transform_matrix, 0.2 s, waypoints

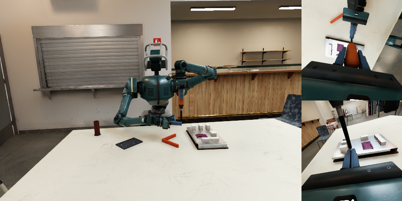R 452 105 99, 0 99 -17, 100 0 0, 2. L 451 113 275, 0 0 -100, -100 5 0, 34. Base. Camera 1565 -147 467, -98 6 -18, 6 100 -4
right matrix: -0.003 1.000 -0.002 0.452 0.168 0.002 0.986 0.105 0.986 0.002 -0.168 0.099; gripper: 0.002
left matrix: -0.053 -0.999 -0.003 0.451 -0.999 0.053 0.002 0.113 -0.001 0.003 -1.000 0.275; gripper: 0.034
base: 0.000 0.000 0.000

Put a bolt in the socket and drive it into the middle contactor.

right matrix: -0.003 1.000 -0.002 0.451 0.167 0.002 0.986 0.104 0.986 0.003 -0.167 0.099; gripper: 0.000
left matrix: -0.053 -0.999 -0.003 0.451 -0.999 0.053 0.000 0.113 0.000 0.003 -1.000 0.268; gripper: 0.000
